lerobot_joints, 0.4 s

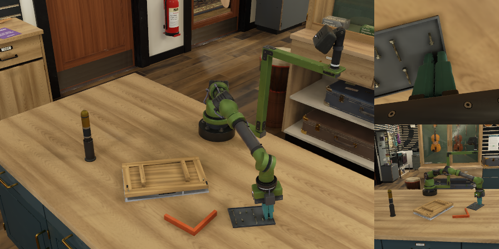R joints -42 69 38 47 -54 83 -6, 303 511 18, -10 8 -99, -76 63 13, 6. Camera 1329 1145 1051, -61 -61 -50, -71 70 0
{"j1.pos": -42.0, "j2.pos": 69.2, "j3.pos": 38.4, "j4.pos": 47.5, "j5.pos": -53.8, "j6.pos": 82.9, "j7.pos": -5.8, "grip.pos": 6}

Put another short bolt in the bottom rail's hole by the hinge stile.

{"j1.pos": -41.7, "j2.pos": 67.4, "j3.pos": 38.0, "j4.pos": 47.8, "j5.pos": -54.0, "j6.pos": 86.7, "j7.pos": -9.0, "grip.pos": 0}
